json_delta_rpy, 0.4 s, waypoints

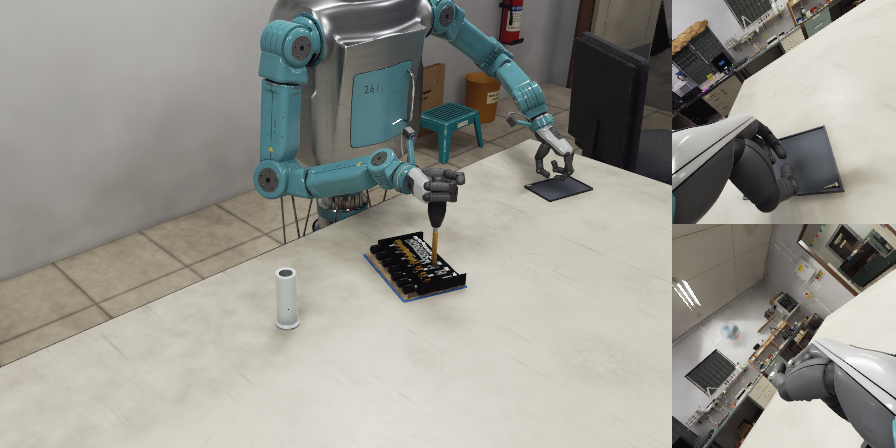R 584 -200 212, 87 50 7, 50 -87 3, 0, tips 36 63 103, 19 35 72, 5 33 71. L 452 320 21, 6 -16 -98, -98 -20 -3, 3, tips 18 -34 106, 18 -60 108, 7 -43 74. Base. Camera 1350 -1232 823, -65 58 -48, 67 75 0

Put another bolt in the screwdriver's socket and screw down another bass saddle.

{"right": {"position": {"x": 1.0, "y": -0.2, "z": -4.8}, "rotation": {"roll": 0.2, "pitch": 0.1, "yaw": 0.0}, "thumb": {"thumb_x": -1.3, "thumb_y": 3.0, "thumb_z": -1.2}, "index": {"index_x": 3.0, "index_y": 10.0, "index_z": -16.0}, "middle": {"middle_x": -0.9, "middle_y": 10.0, "middle_z": -15.0}}, "left": {"position": {"x": 0.1, "y": -0.4, "z": -0.1}, "rotation": {"roll": 0.2, "pitch": 0.1, "yaw": -0.2}, "grip": 0.02, "thumb": {"thumb_x": -0.1, "thumb_y": 0.2, "thumb_z": 0.0}, "index": {"index_x": 0.0, "index_y": -0.1, "index_z": 0.1}, "middle": {"middle_x": 0.0, "middle_y": -0.1, "middle_z": 0.2}}, "base": {"forward": -0.1, "left": -0.5, "turn_left": 0.0}}
